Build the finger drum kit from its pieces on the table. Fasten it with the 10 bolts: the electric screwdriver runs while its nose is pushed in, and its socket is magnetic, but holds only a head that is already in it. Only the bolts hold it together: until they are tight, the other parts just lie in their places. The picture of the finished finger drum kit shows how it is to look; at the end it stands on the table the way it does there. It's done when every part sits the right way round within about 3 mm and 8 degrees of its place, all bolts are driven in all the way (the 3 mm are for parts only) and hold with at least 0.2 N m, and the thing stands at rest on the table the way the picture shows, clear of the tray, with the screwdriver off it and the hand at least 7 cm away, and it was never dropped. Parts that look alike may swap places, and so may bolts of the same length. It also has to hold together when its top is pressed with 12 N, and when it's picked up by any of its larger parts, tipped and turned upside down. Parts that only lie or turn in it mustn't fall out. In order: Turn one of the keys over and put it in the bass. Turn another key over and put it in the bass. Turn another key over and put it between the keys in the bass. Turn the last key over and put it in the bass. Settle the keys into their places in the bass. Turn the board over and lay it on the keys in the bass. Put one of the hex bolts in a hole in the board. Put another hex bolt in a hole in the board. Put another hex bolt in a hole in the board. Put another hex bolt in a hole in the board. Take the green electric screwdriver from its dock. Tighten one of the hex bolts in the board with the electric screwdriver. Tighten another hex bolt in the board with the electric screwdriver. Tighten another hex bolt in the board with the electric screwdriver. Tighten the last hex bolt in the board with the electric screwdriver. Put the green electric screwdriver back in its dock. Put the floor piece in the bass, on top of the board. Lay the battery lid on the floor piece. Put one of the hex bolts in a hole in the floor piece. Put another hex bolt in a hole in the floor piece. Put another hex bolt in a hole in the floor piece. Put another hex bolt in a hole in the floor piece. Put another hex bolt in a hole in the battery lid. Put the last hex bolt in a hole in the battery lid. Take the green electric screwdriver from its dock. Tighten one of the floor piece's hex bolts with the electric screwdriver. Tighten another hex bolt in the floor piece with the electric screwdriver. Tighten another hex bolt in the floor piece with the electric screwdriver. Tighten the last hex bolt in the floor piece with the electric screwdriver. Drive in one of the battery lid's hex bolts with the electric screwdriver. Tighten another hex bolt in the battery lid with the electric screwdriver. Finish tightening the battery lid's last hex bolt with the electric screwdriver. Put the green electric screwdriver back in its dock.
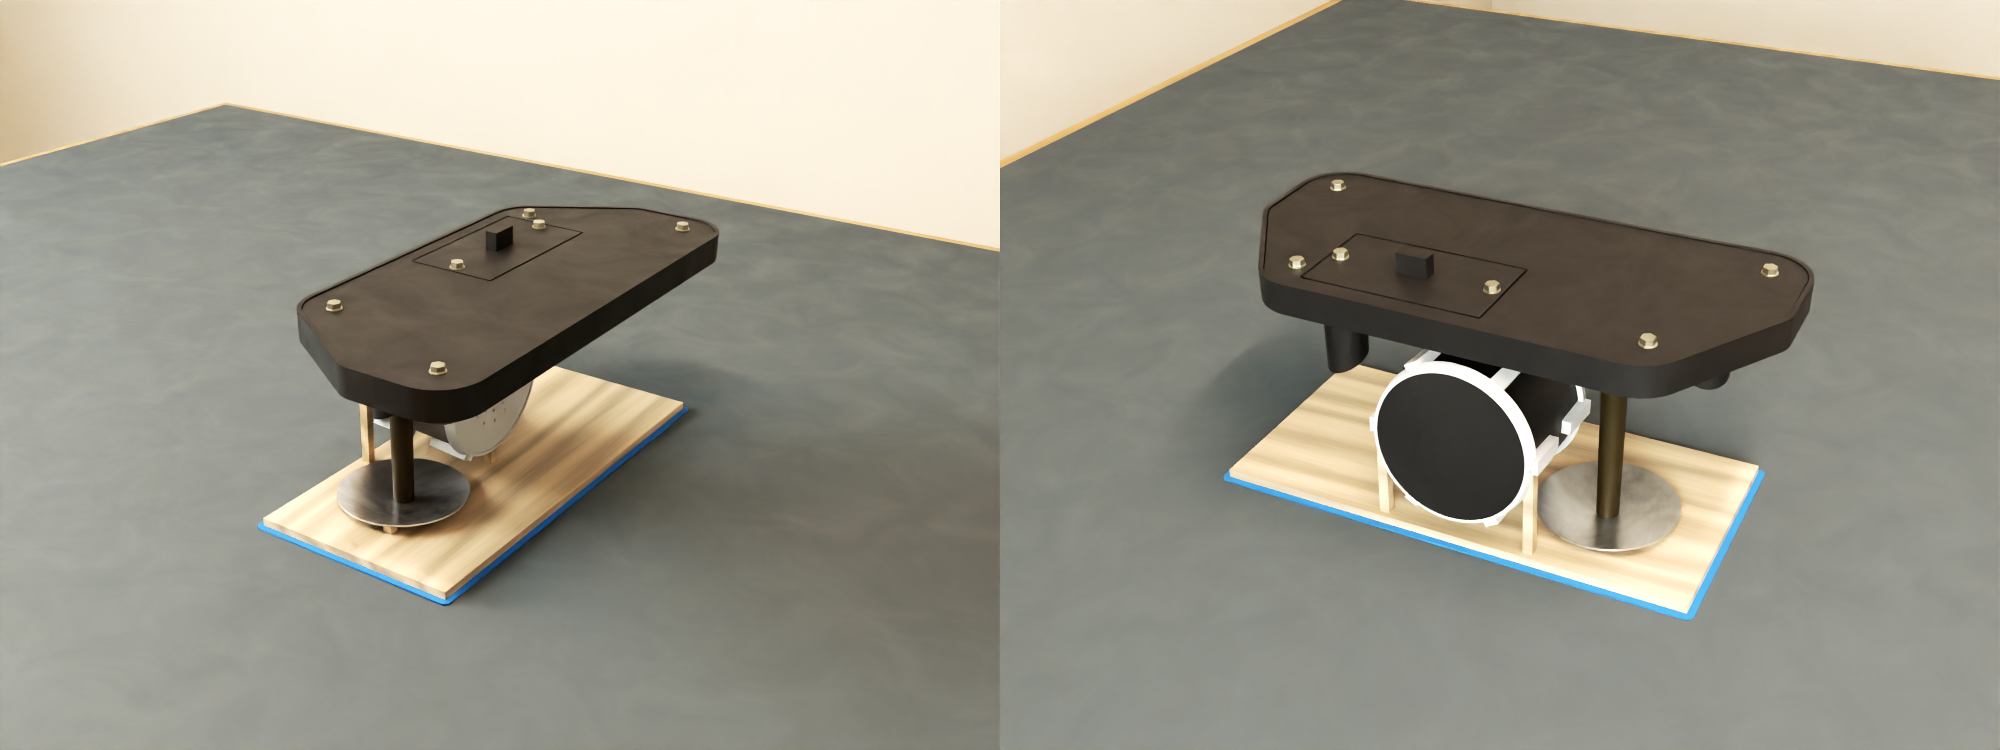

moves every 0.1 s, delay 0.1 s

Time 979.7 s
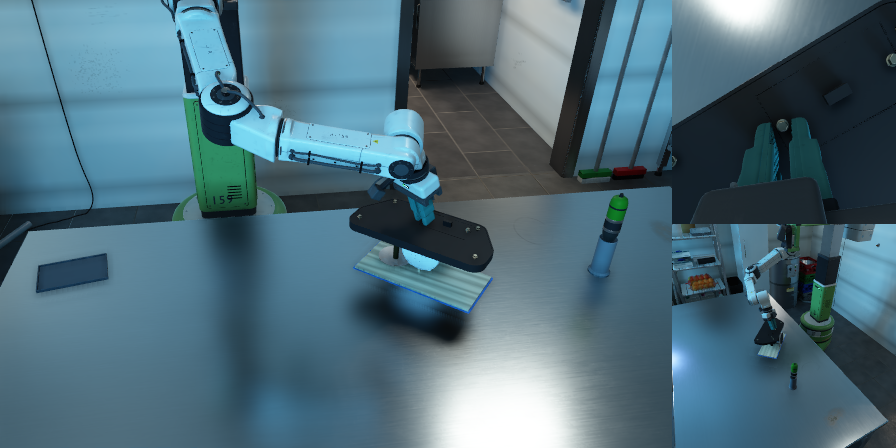C533 R551677521528594521560500420015e453611509

hold
hold
hold
hold
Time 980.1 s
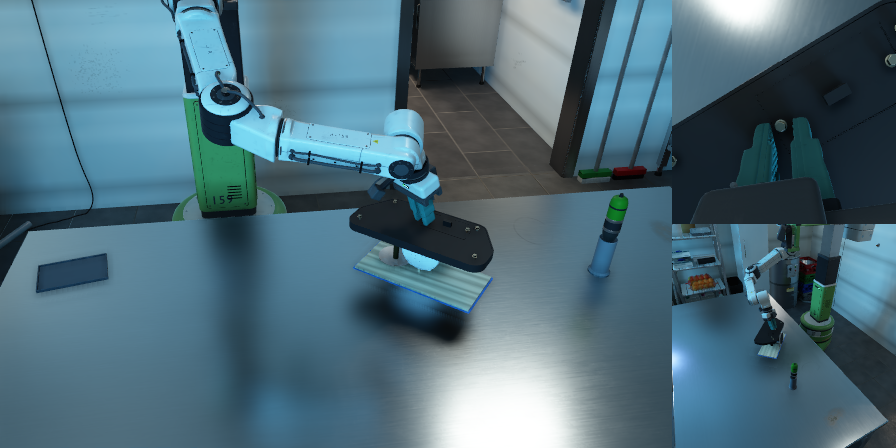C533 R551677521528594521560500420015e453611509

hold
hold
hold
hold
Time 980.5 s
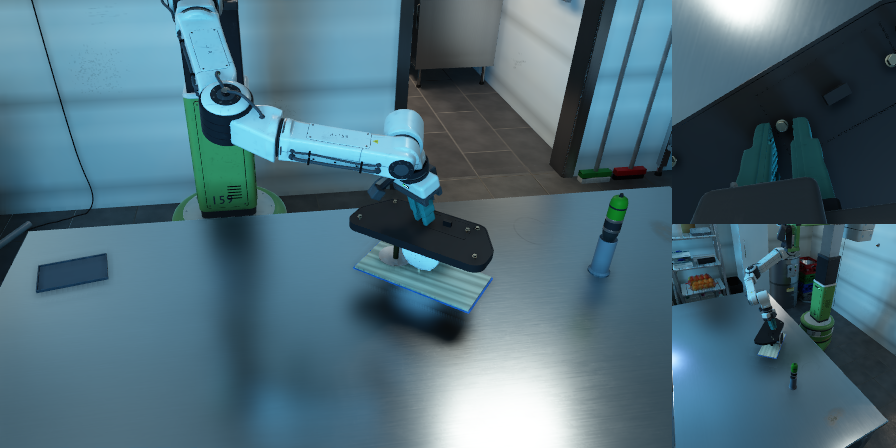C533 R551677521528594521560500420015e453611509

hold
hold
hold
hold
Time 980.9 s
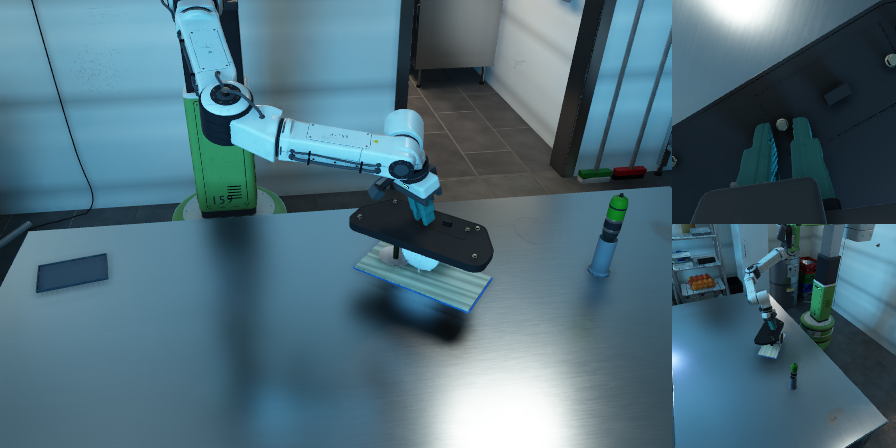C533 R551677521528594521560500420015e453611509

hold
hold
hold
hold
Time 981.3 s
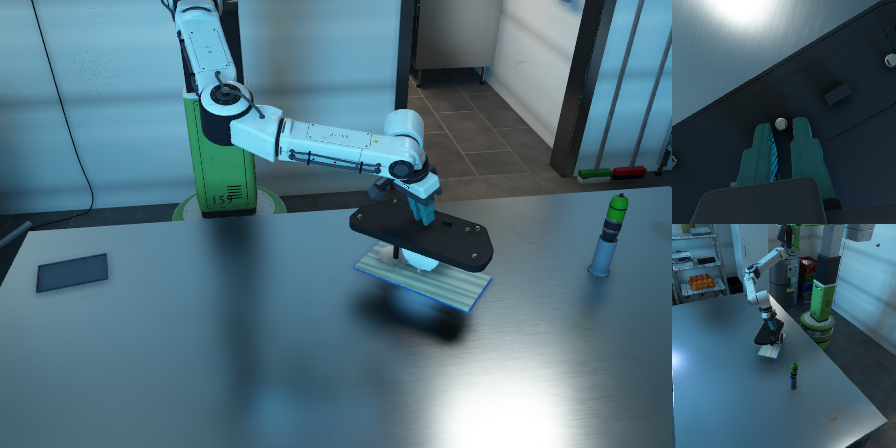C533 R551677521528594521560500420015e453611509

hold
hold
hold
hold
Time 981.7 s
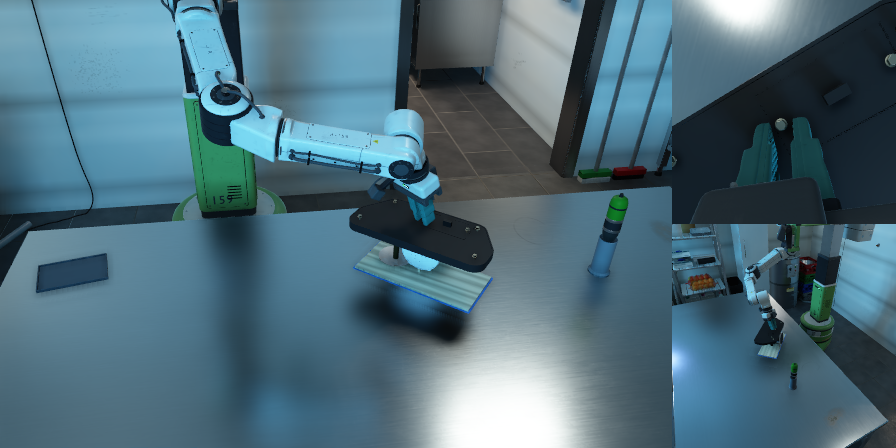C533 R551677521528594521560500420015e453611509

hold
hold
hold
hold
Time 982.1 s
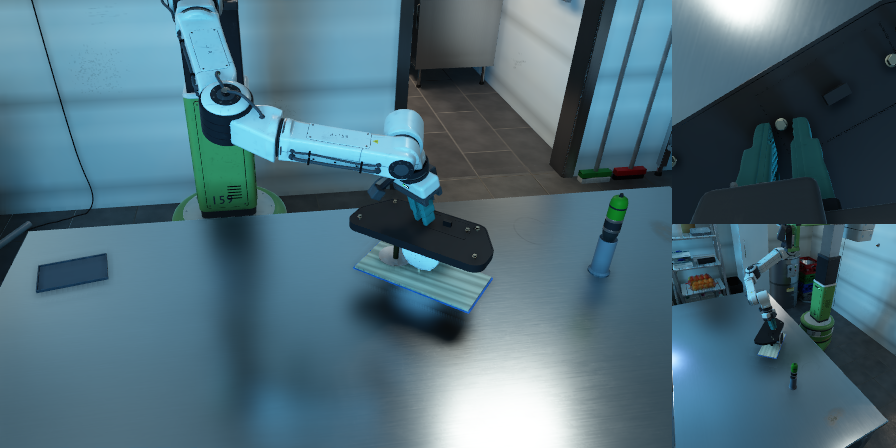C533 R551677521528594521560500420015e453611509

hold
hold
hold
hold
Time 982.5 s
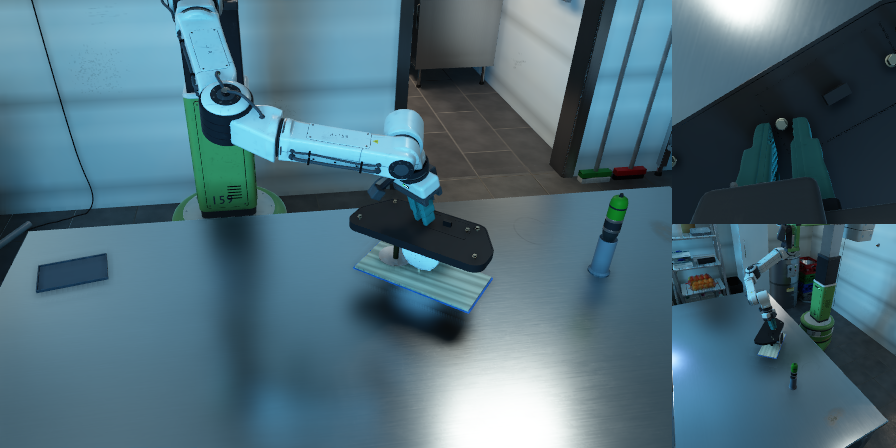C533 R551677521528594521560500420015e453611509

hold
hold
hold
hold
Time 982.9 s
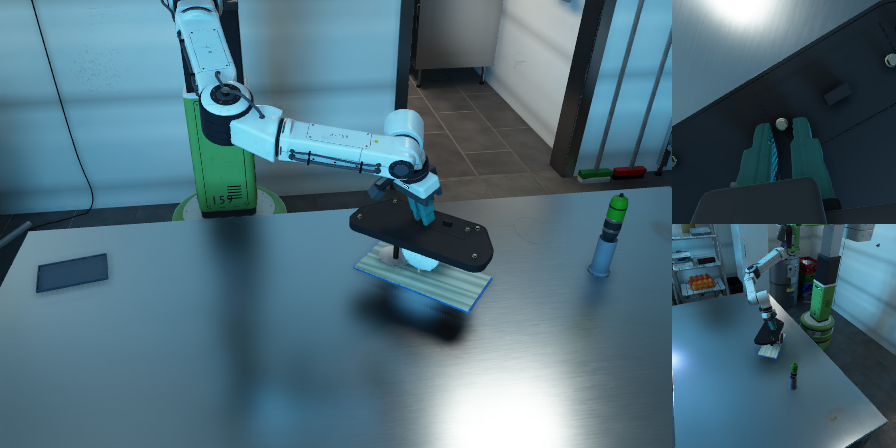C533 R551677521528594521560500420015e453611509

hold
hold
hold
hold
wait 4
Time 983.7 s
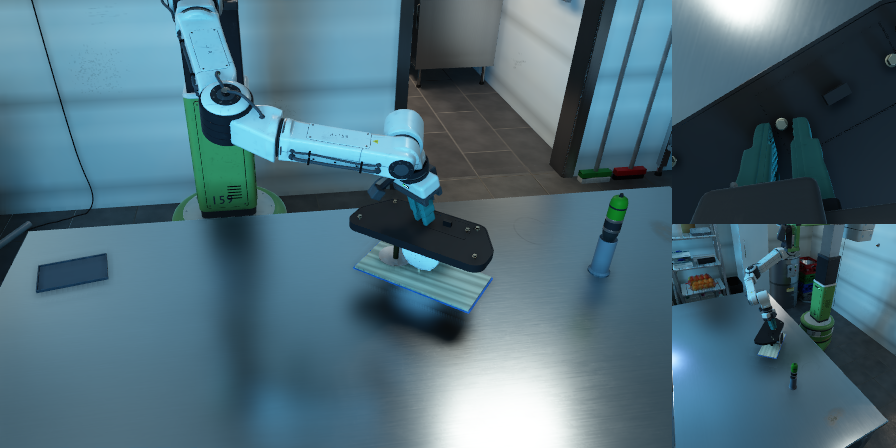C533 R551677521528594521560500420015e453611509

hold
hold
hold
hold
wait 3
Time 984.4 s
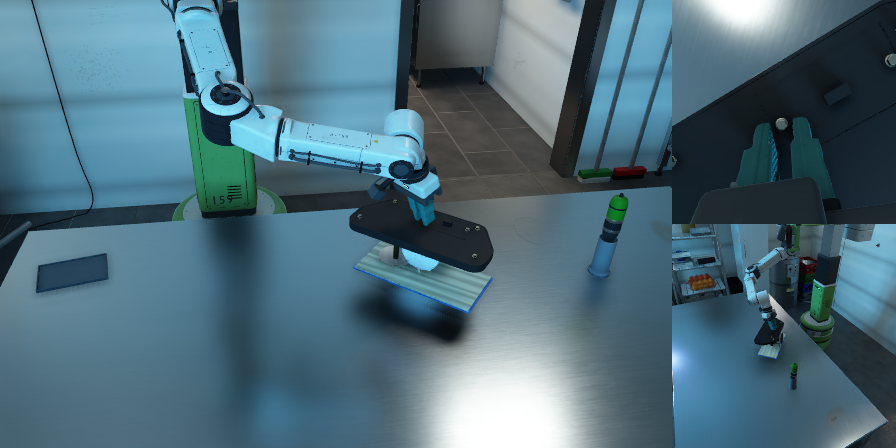C533 R551677521528594521560500420015e453611509

hold
hold
hold
hold
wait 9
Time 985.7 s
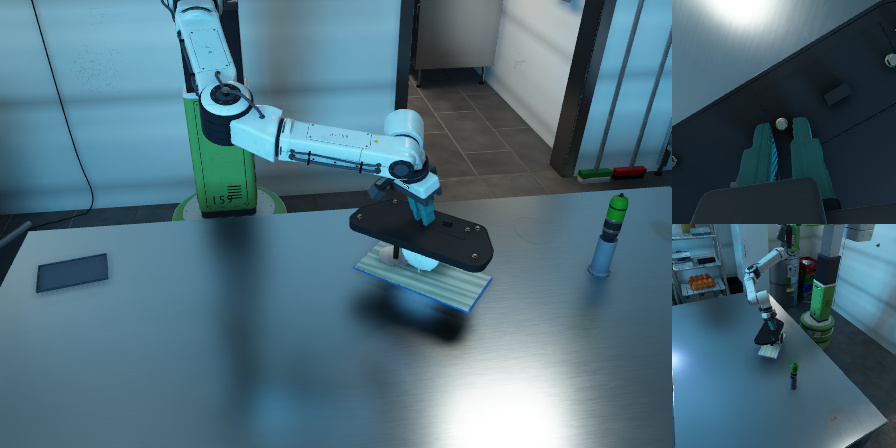C533 R551677521528594521560500420015e453611509

hold
hold
hold
hold
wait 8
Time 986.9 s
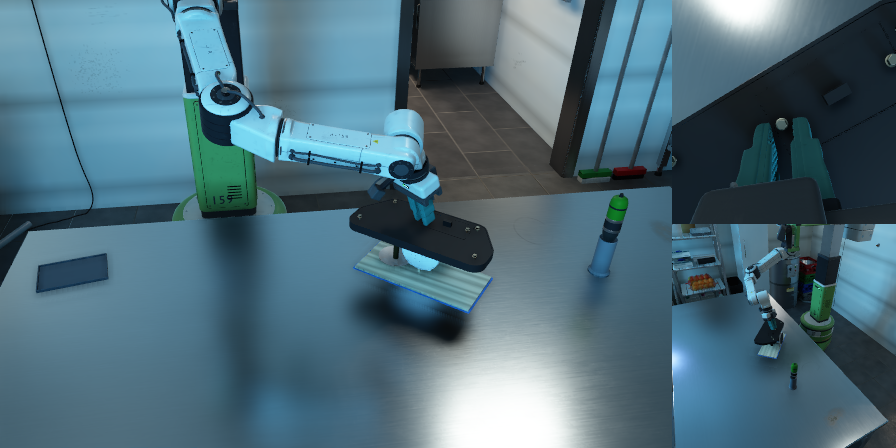C533 R551677521528594521560500420015e453611509

hold
hold
hold
hold
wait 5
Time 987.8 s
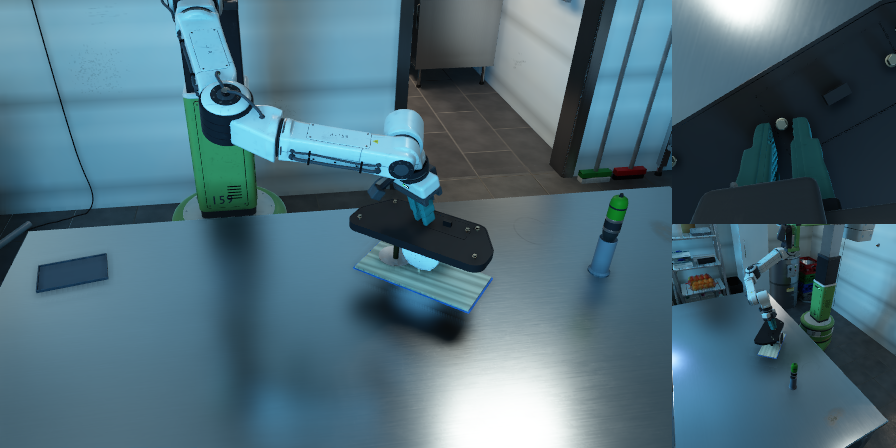C533 R551677521528594521560500420015e453611509

hold
hold
hold
hold
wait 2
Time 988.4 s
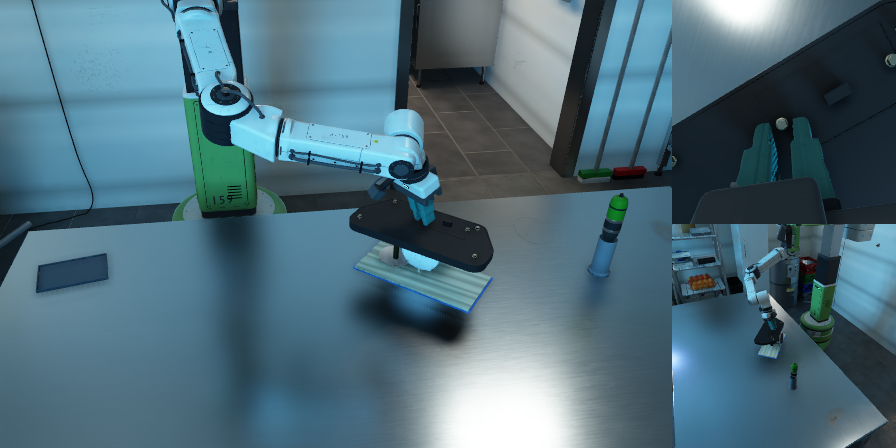C533 R551677521528594521560500420015e453611509

hold
hold
hold
hold
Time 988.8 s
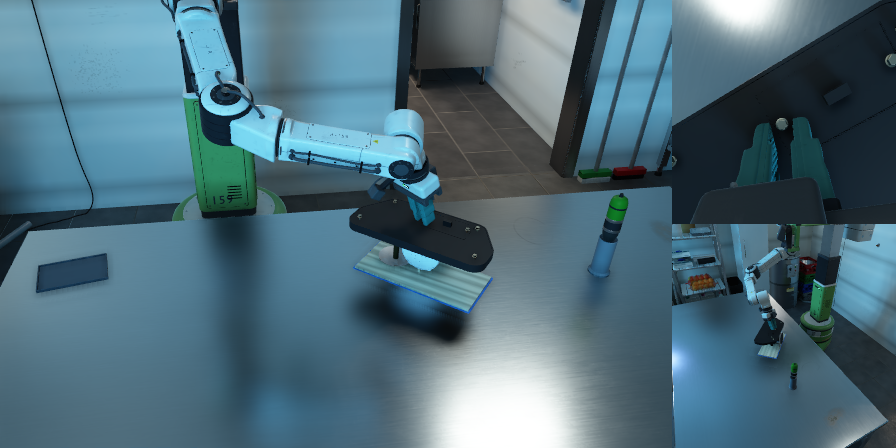C533 R551677521528594521560500420015e453611509

hold
hold
hold
hold
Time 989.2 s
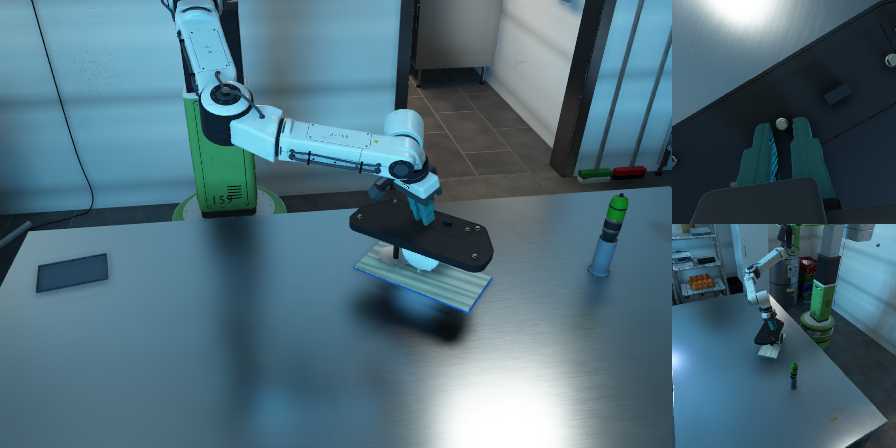C533 R551677521528594521560500420015e453611509

hold
hold
hold
hold
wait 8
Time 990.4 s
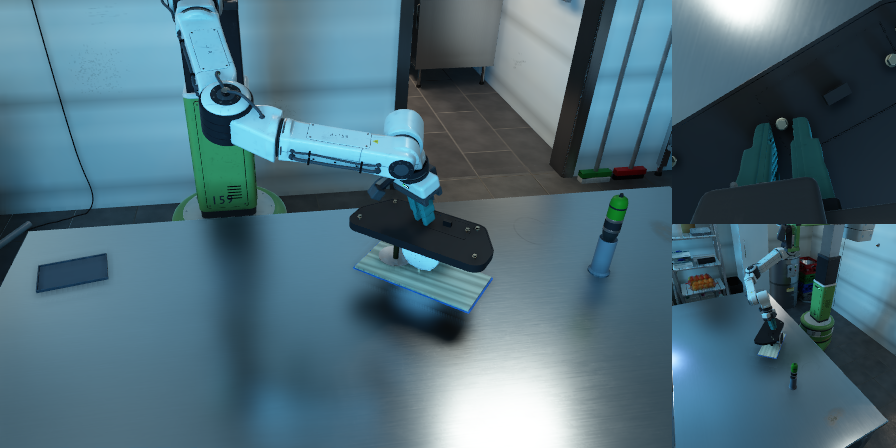C533 R551677521528594521560500420015e453611509

hold
hold
hold
hold
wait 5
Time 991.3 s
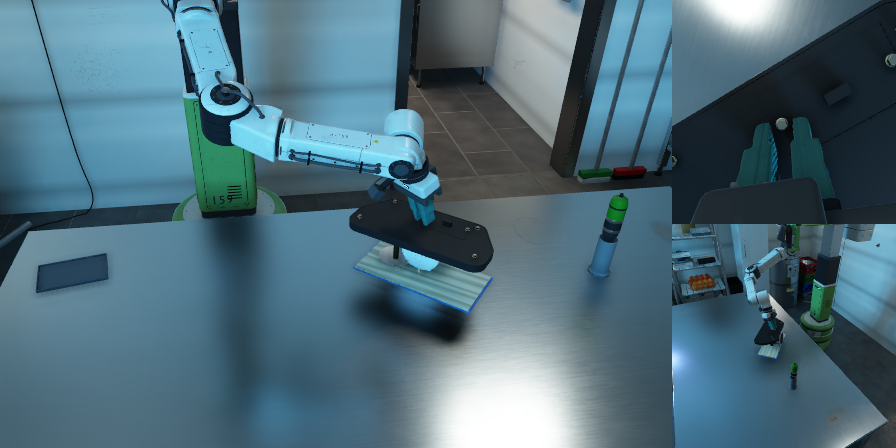C533 R551677521528594521560500420015e453611509

hold
R500498500
R500493500
R500486499500500501511
R497478497499500502500
R493472493497500503540
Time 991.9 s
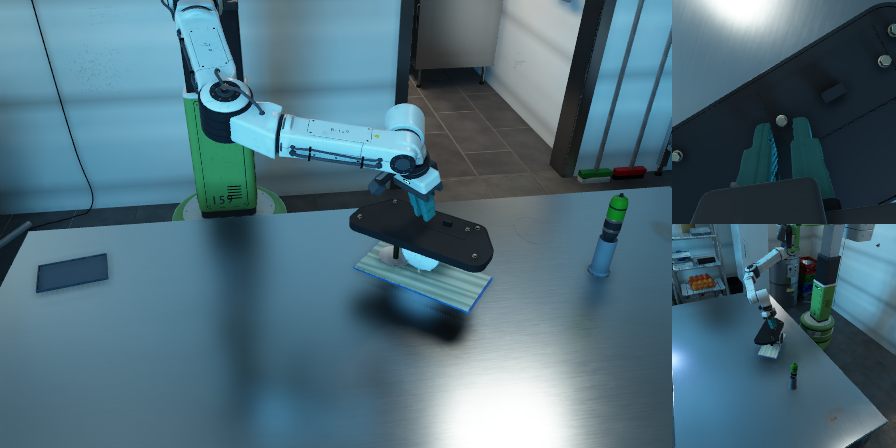C533 R551671521527594520560500420015e453608508

R487466485495500506540
R483462479493499510540
R481462475491500512540
R481464475491500513534
